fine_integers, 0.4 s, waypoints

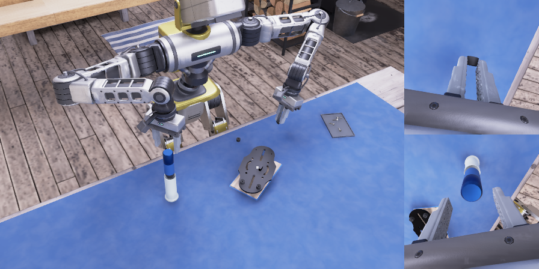R 361 -277 1013, 0 0 -100, -82 -57 0, 58. L 279 245 845, 2 -23 -97, -99 -10 0, 14. Base. Camera 1171 -601 1854, -65 36 -68, 48 88 0
36060,-27711,101297,-27805,14556,-57,5831,27903,24545,84508,22049,-19893,2567,1431,0,0,0

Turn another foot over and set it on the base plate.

36070,-27727,101283,-27796,14553,-41,5831,31933,20181,85424,23088,-23208,-2302,3,0,-1,4
